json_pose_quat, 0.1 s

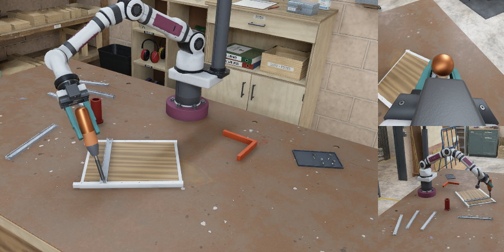R 562 20 152, 28 72 -63, 87 -47 -15, 37. Camera 1260 739 690, -77 -44 -46, -52 85 6
{"arm": {"position": [0.562, 0.020, 0.152], "rotation": [0.275, -0.792, -0.436, -0.327], "gripper": 0.037}}

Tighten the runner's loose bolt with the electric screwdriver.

{"arm": {"position": [0.562, 0.019, 0.158], "rotation": [0.276, -0.791, -0.436, -0.328], "gripper": 0.000}}
